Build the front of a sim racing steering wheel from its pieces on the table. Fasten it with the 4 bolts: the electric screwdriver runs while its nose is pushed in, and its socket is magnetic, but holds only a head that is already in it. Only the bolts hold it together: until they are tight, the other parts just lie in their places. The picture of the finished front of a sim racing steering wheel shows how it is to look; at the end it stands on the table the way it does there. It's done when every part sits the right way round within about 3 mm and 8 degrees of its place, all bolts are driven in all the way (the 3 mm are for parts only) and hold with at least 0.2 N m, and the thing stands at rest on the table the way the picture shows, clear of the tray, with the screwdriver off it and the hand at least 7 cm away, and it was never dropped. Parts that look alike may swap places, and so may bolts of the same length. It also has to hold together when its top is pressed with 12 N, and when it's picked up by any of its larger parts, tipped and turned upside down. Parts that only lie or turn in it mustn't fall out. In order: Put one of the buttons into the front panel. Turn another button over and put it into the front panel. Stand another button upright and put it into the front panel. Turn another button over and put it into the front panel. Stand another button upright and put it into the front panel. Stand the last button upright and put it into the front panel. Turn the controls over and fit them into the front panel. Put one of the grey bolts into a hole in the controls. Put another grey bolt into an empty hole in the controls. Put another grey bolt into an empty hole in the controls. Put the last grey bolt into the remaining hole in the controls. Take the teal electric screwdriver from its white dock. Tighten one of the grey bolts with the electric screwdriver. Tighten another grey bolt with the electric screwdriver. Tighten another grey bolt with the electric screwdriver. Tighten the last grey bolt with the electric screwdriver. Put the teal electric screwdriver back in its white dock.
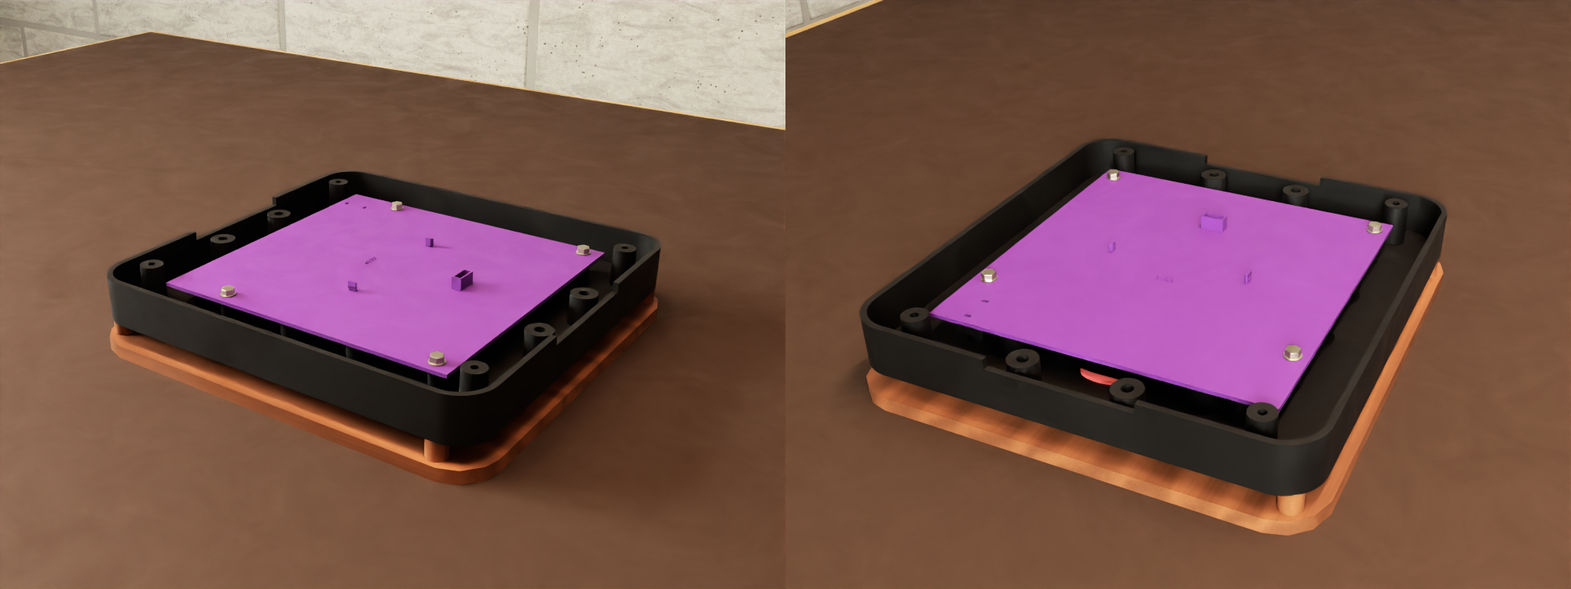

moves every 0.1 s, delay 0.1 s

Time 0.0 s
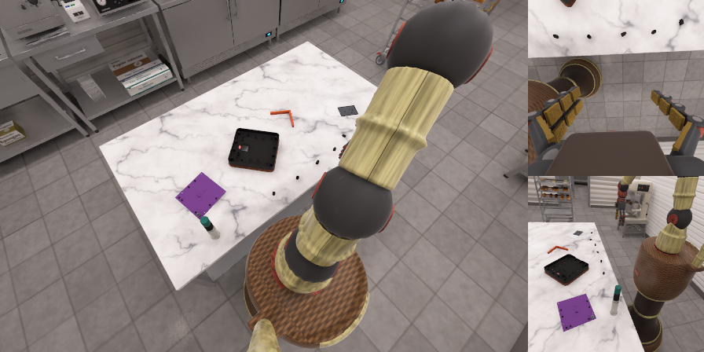C560 R593691387504600503576495565132e554543326

R500498498
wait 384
R500501499
R500506499e501509502
R499514499e501517501
R499521498e500525501
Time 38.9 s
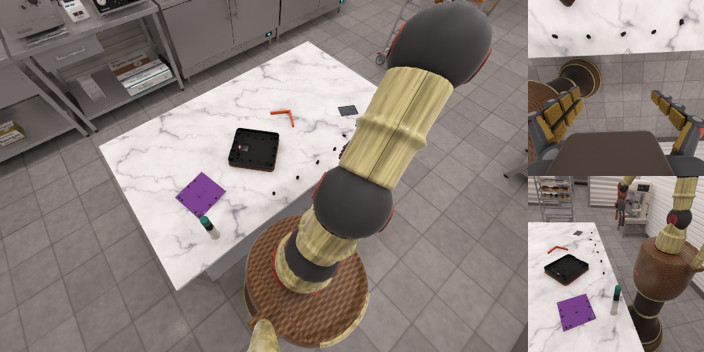C560 R593691387504600503576495565132e555544326

R500526498e500529501
R500530498e501533501
R500533498e501536501
R500533499e500537501
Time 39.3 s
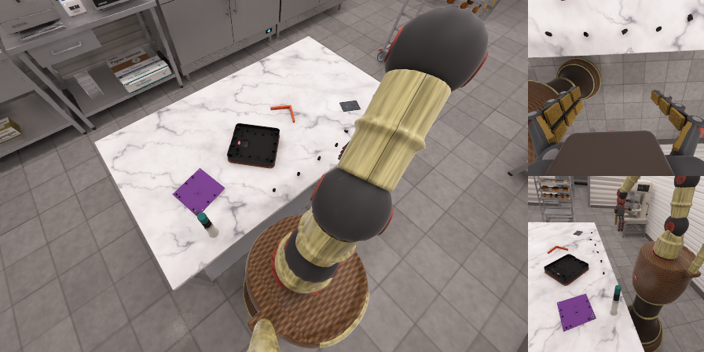C560 R593693387504600502576496565132e555545326

R500533499e500536501
R500530499e500533501
R500526498e500529501
R500520499e500523501
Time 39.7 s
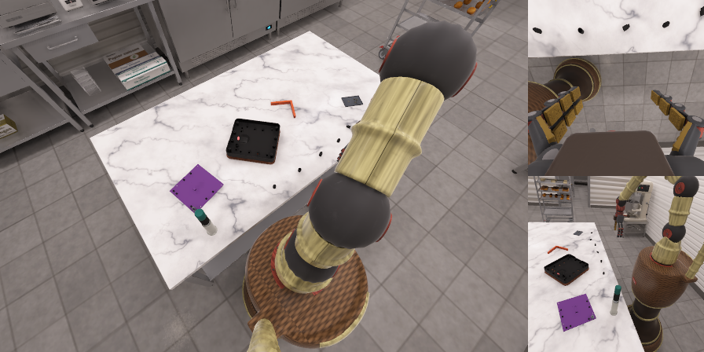C560 R593697387504600502576496565132e555549326

R499514498
R500507499e501509502
hold
hold
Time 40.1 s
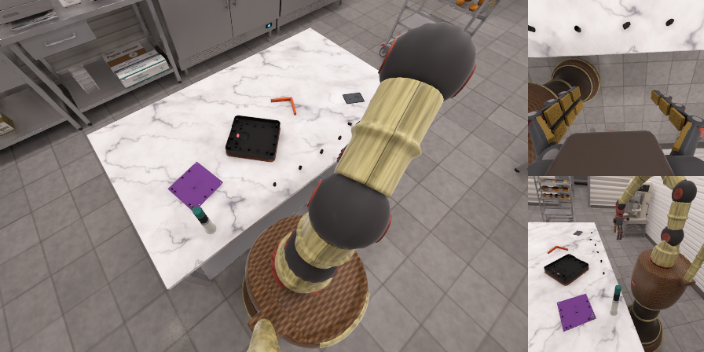C560 R593697387504600503576495565132e555549326

hold
hold
hold
hold
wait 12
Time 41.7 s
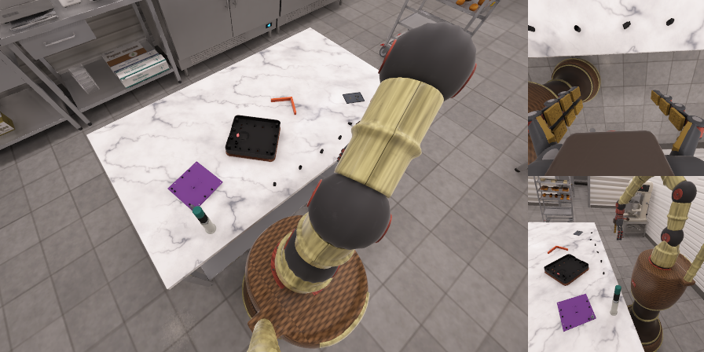C560 R593697387504600503576495565132e555549326

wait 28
R498499499500500500460
R494501500500501500460
R486504502500502500460
R474508504500503500500
R463512507501505500460
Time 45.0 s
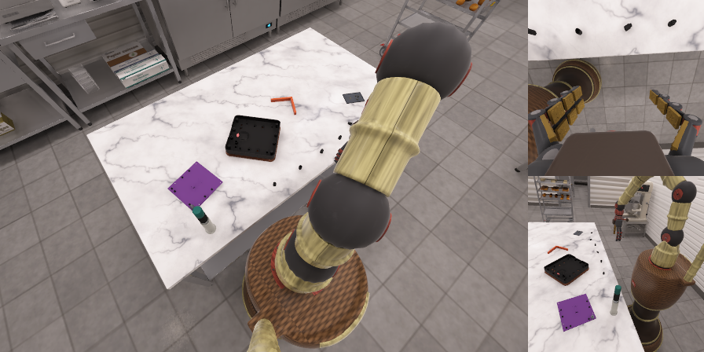C560 R589698388504600502577496563124e554550327

R455516510501506500460
R452518512500506500460
R452521512500506500460
R453522512501507501460
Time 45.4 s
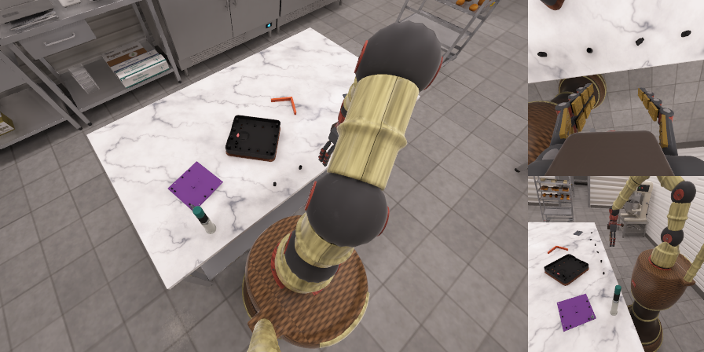C560 R571706392505600502582495557086e548552332

R454524510501507501460
R456527509501507501460
R462532508501506501467
R469535507501506501500
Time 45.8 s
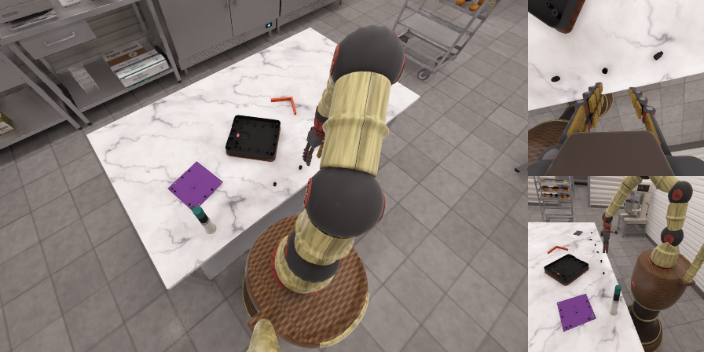C560 R553716397505600502587495548049e541557339

R478534505501505501500
R486528503
R493518501501501501500
R497509500
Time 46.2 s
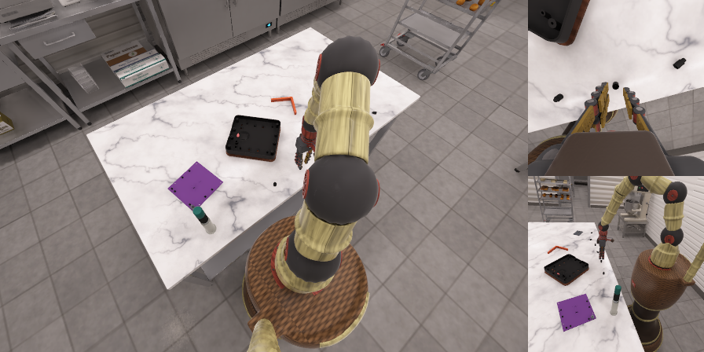C560 R546729398505600501590495543030e537566348

R499502499501501500500
hold
R500499499
hold
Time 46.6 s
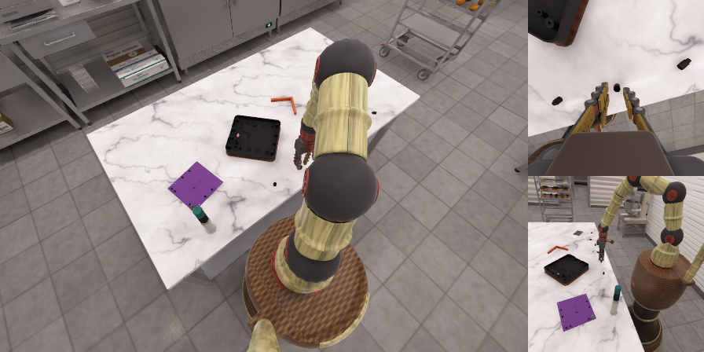C560 R545731399505600502590495543030e537568350

hold
hold
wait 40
R500500499
R500503499
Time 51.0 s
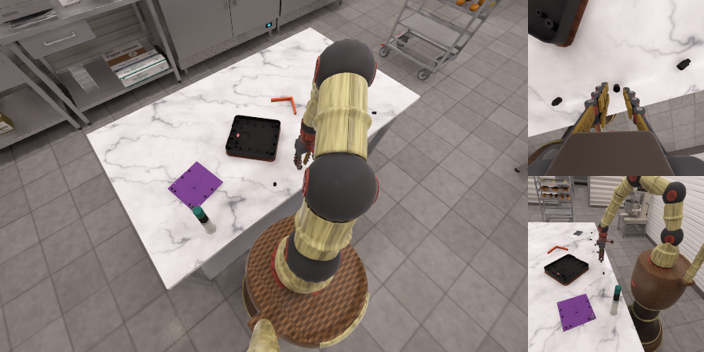C560 R545732399505600502590495543030e537568350

R500507499
R500509500
R500510500
R501509499500500500480
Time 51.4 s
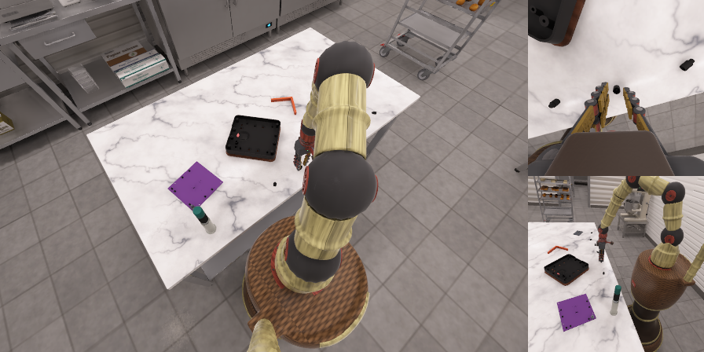C560 R545735399505600502590495543030e537570351

R501506498
R501502498
R500500498
hold
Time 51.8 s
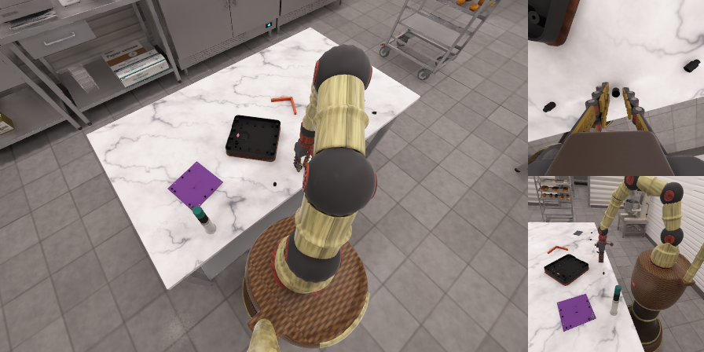C560 R545738399505600502590495543024e538573353

hold
hold
R500499499500499500494
hold
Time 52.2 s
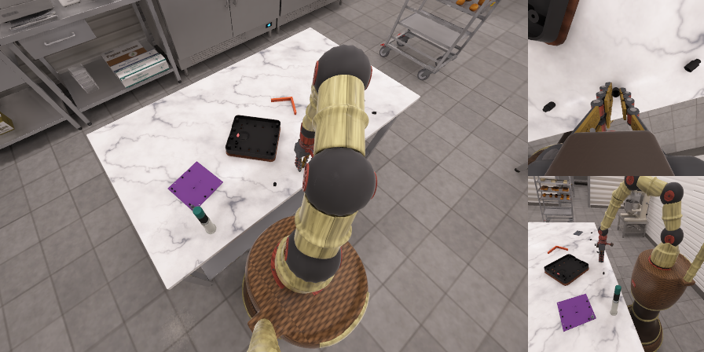C560 R545738399505600502590495542015e538573353

hold
hold
hold
hold
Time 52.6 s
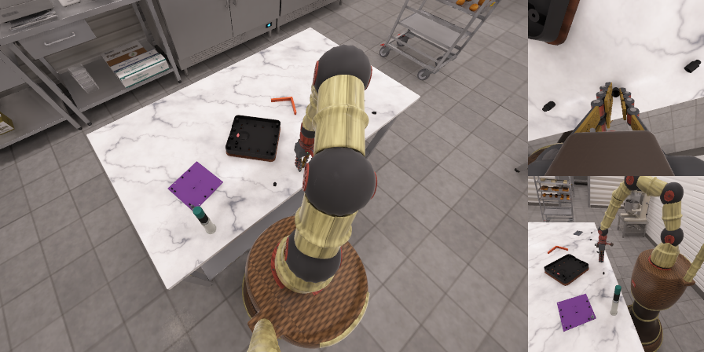C560 R545738399504600502590495543015e538573353

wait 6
R500498499
R500496499
R500492499
R499486499
R497481500500501500500
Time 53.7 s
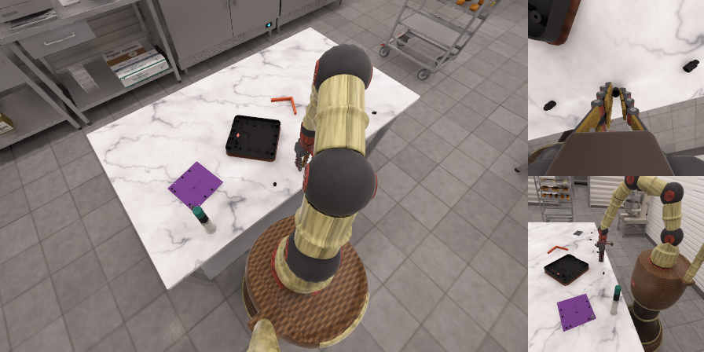C560 R545737399505600502590495543014e538572352

R491476503
R483473507500502500500
R472470514500502500500
R463471518500503501500
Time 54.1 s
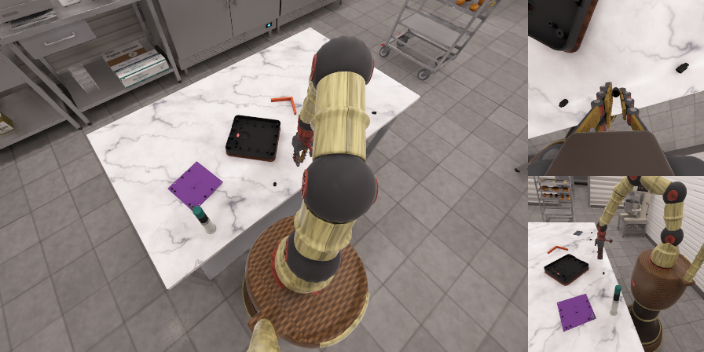C560 R540727401505600502591495541014e535567349

R456475522500503501500
R452482521500503501500
R448489521500504500500
R447494520500504501500
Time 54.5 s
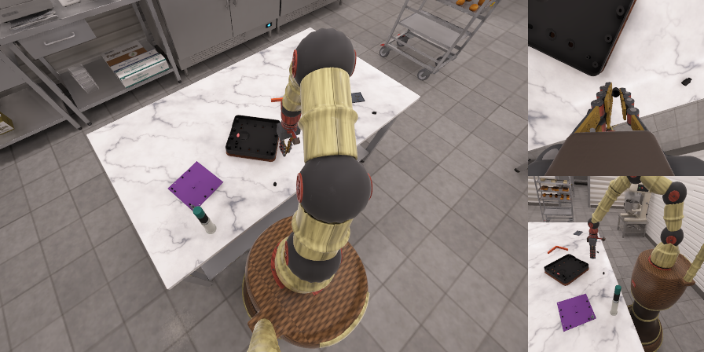C560 R523719410505600502593495538014e526563348

R448499521500503501500
R451505522500503501500
R455513521501503501500
R462519518501503501500
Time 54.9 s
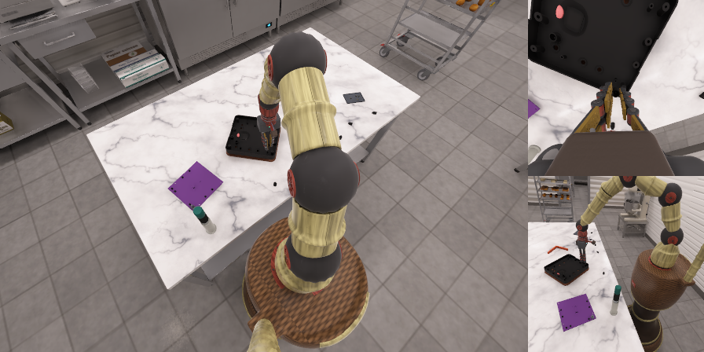C560 R505719418505600501594495534014e515567353

R473522512501502501500
R483520506501502501500
R492514501
R497506499
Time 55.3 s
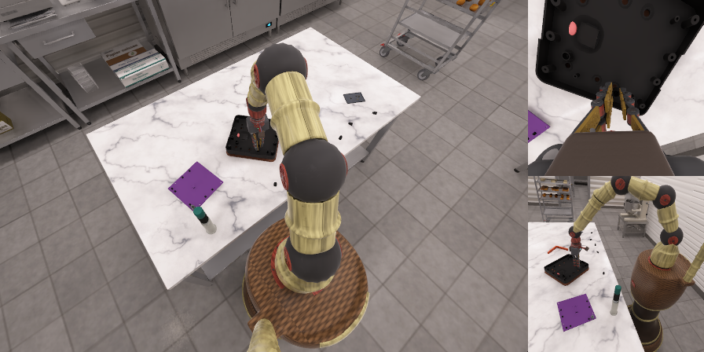C560 R492729423505600501595495530014e509576358

R500501499
hold
R500499499
hold
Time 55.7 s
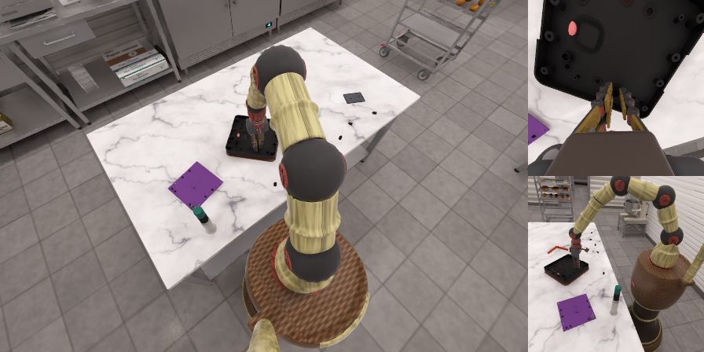C560 R492730423504600501595496530014e508577360

hold
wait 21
R500499498
hold
R500501497
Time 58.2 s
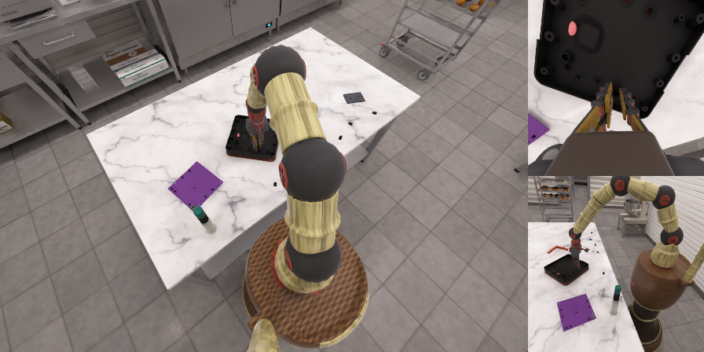C560 R492730423504600501595495530014e508577360

R500501498
R500502498
R500501499
hold
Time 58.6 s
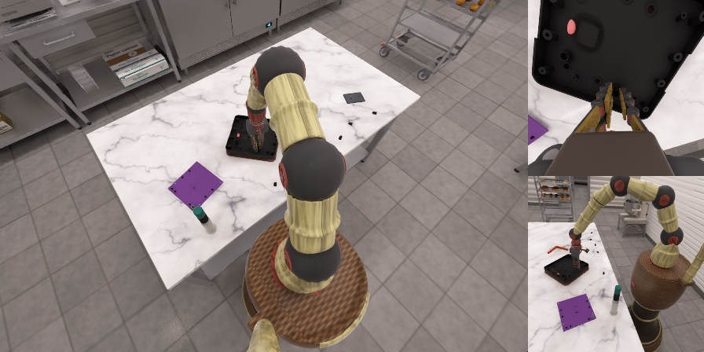C560 R492731423504600501595495530014e508578360

hold
hold
R500498498
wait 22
R500499499
R500500499
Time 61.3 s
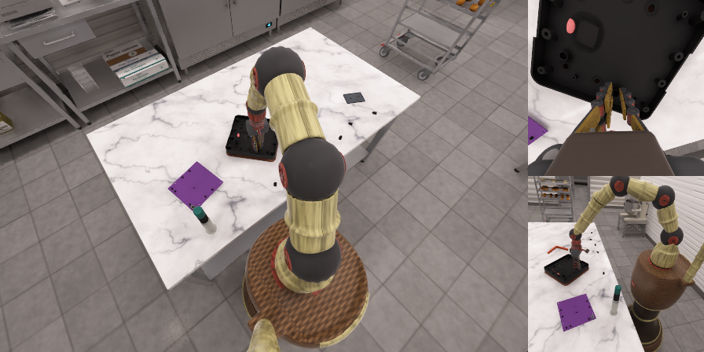C560 R492732423504600501595495530014e508578360

hold
R500500499
hold
R501500499
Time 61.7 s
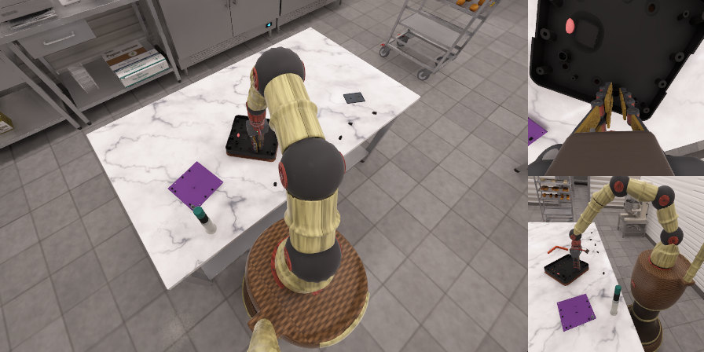C560 R492732423504600501595495530014e508579360

R500500499
R500501499
R499500499
R499500498
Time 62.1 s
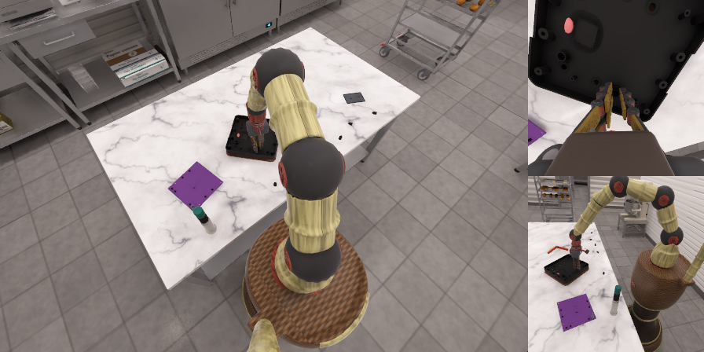C560 R492733423504600501595496530014e507579361

R499500497
R500500497
R501499497
R502499498
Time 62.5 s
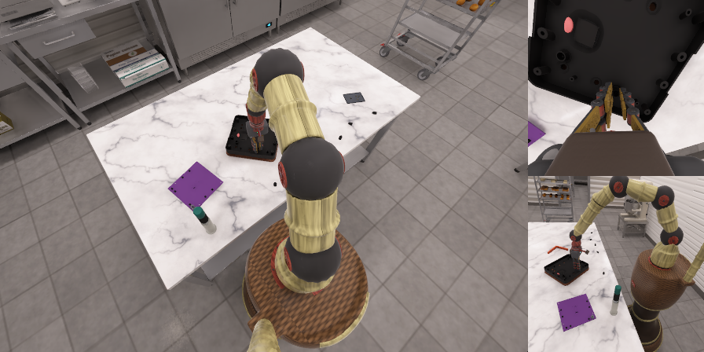C560 R492734423505600502595495530014e507579360

R501500499
hold
hold
R500499499
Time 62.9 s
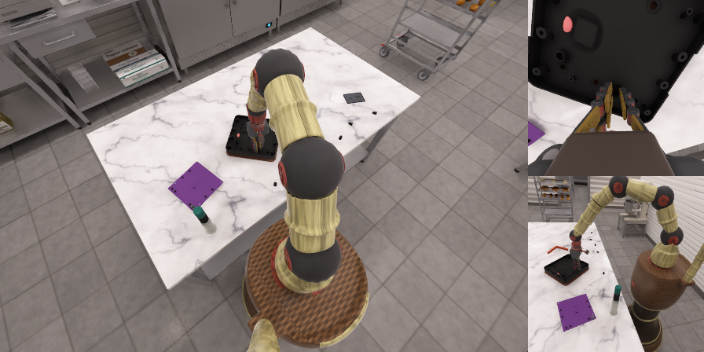C560 R492734423504600501595496530014e508580361

R499499499
R499500498
hold
R500500498
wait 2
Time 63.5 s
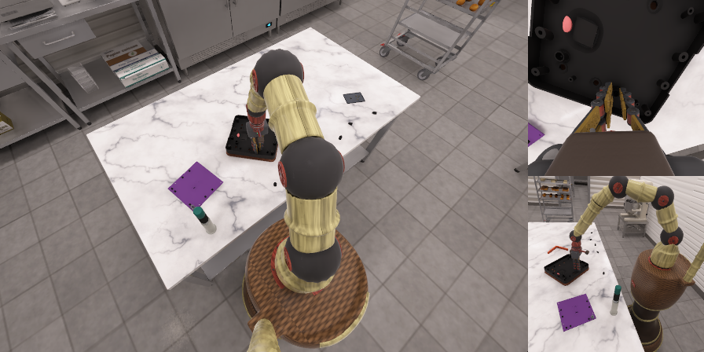C560 R492735423504600501595495530014e507580361

hold
hold
hold
R500499498500500500514
R500499498500500500507
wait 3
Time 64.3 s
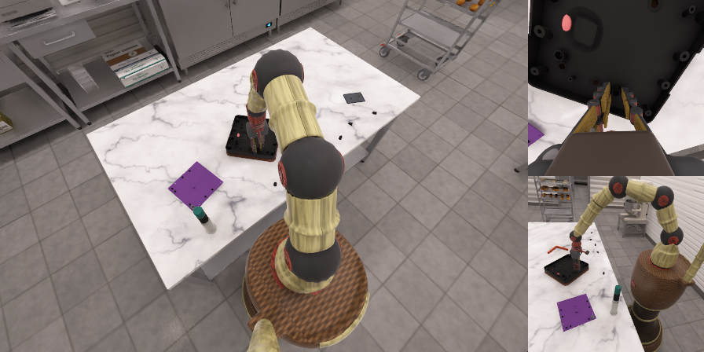C560 R492735423504600501595495530028e507580361

hold
hold
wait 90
R500497499500500500509
R501494499
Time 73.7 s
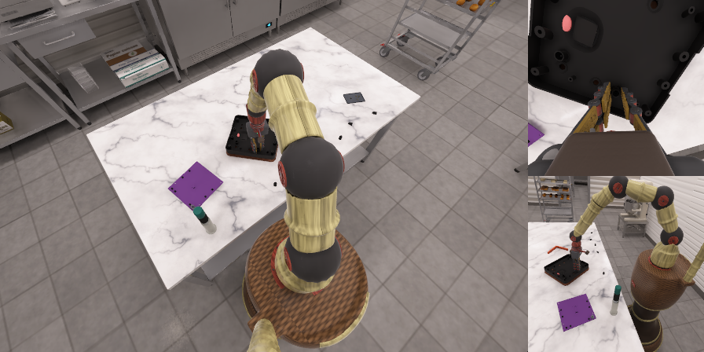C560 R492735423504600501595495530022e507580361

R501489499
R502483499500499500500
R507477501500498500500
R517473503500496500500
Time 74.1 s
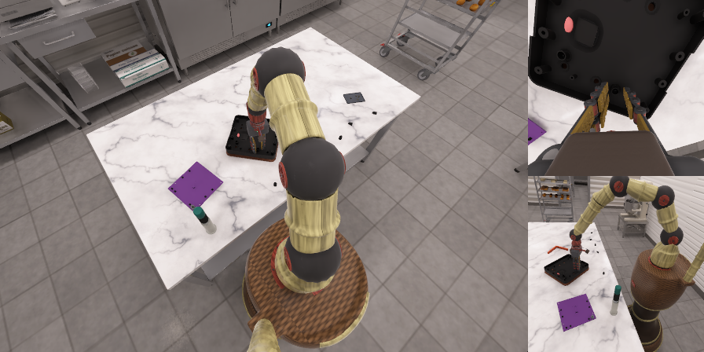C560 R492733422504600501595496530031e508578360

R529472504500493500500
R540472506500490500500
R548475509500488500500
R553480510500487500500
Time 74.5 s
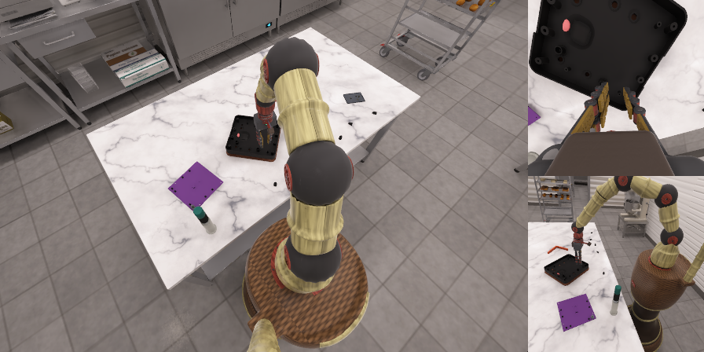C560 R503721425504600502592496539031e515571357

R556485510500487499500
R557487511500487499500
R557490512500487499500
R555495514500487499500
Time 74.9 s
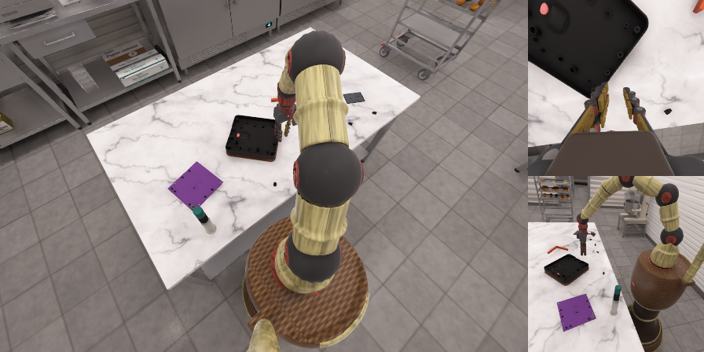C560 R525715429503600502584496555031e526569357

R555499513500487499500
R556500513501487499500
R558499511501487499500
R558499511501487499500
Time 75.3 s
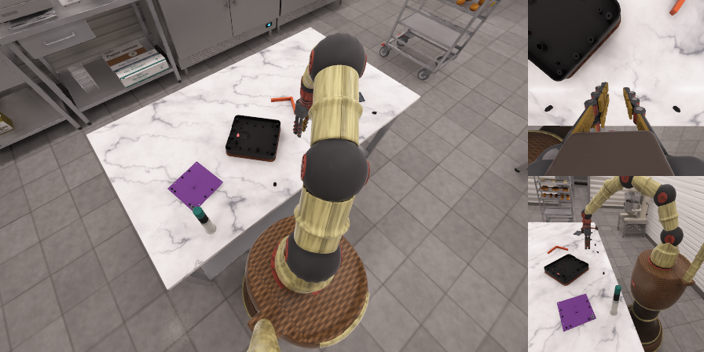C560 R548715435503600503572496569031e537572360

R558501511500487499500
R559503511500487499500
R559507510500487499500
R558509509501487499500
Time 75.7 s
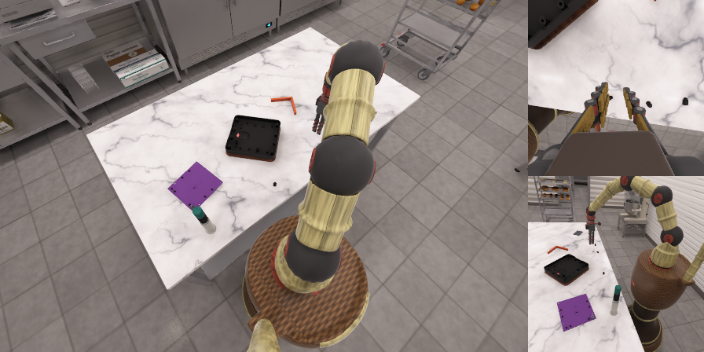C560 R571716441502600503558496581031e549578363

R556512508501487499500
R555516509501488499500
R548520508501489499500
R536524507501491500500
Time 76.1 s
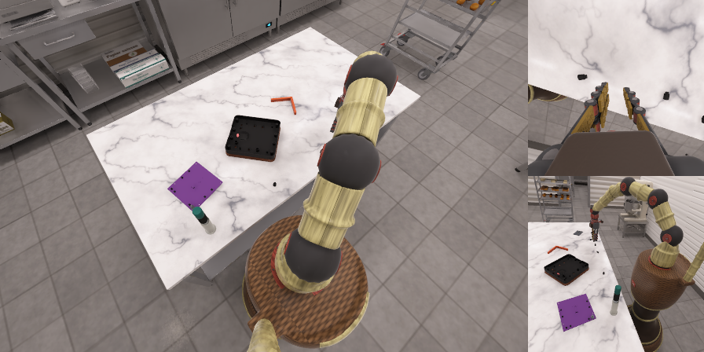C560 R591720444502600504544496590031e562588366

R522522504501493499500
R511516501
R503507499501499499500
R500501498
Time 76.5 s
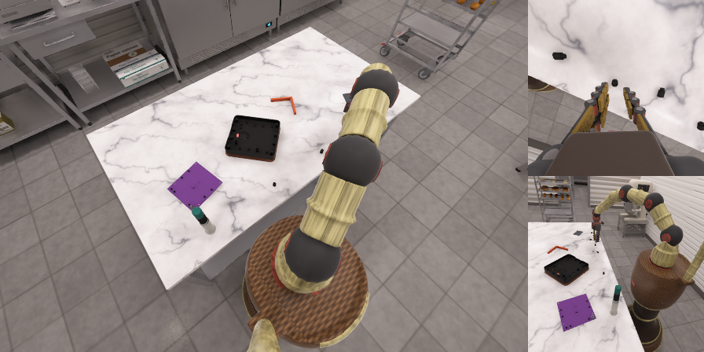C560 R605730447501600504533496594031e567598369

hold
R500499499
hold
hold
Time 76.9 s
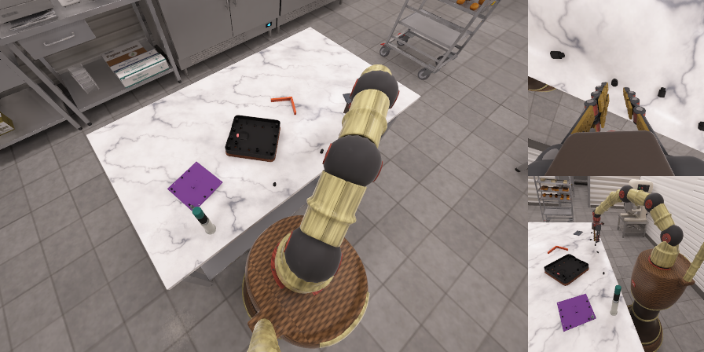C560 R606731447502600504533495594031e568599369

hold
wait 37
R499500498
R498504498
R497509497
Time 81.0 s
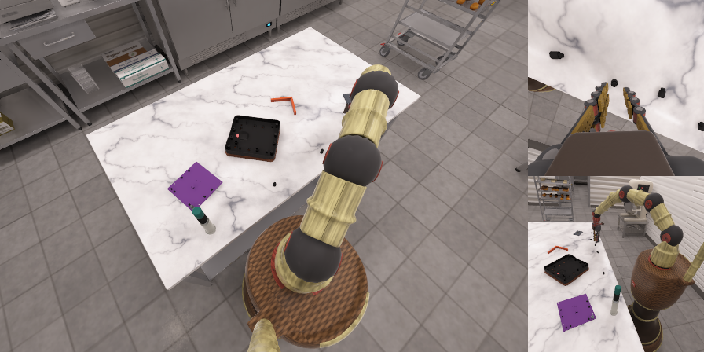C560 R606731447502600504533495594031e568599369

R498512497
R499512497
R499511497500500500479
R499508497
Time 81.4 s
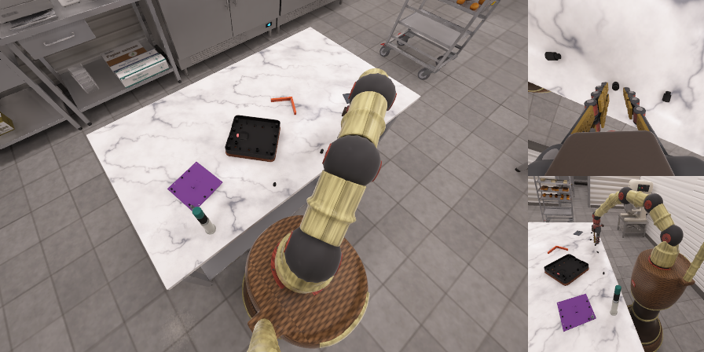C560 R605736447502600504533495594031e568602370

R499504497
R499500498
hold
hold
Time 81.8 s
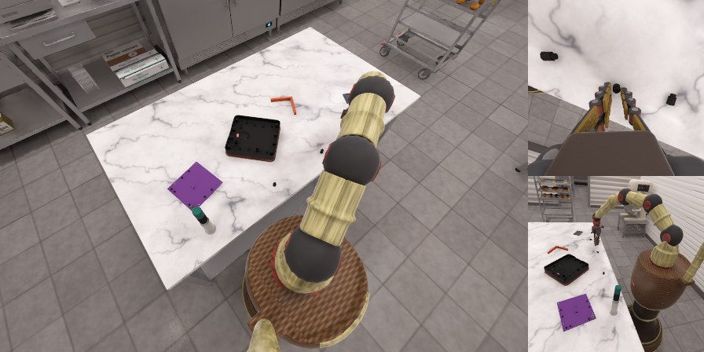C560 R605739446502600504533496594019e568603370

hold
R500498499
hold
R500498499500500500492
hold
